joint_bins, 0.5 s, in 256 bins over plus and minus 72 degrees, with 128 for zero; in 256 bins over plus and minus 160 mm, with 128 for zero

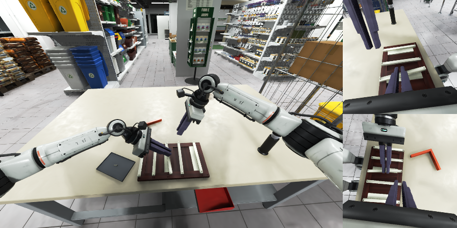R joints 74 28 -65 82 -95 87 -37, 539 -73 125, 4 35 -94, 100 -6 2, 14. L joints 62 36 -78 91 -76 50 -52, 476 -12 50, -1 -74 -67, -100 1 0, 8. Torso joints 308. Base. Head -4 38. Camera 156 -6 529, 79 -5 -61, -7 -100 0

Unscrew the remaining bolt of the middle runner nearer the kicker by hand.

125 108 120 106 122 122 120 28 128 128 128 128 128 128 128 18 128 128 128 128 128 128
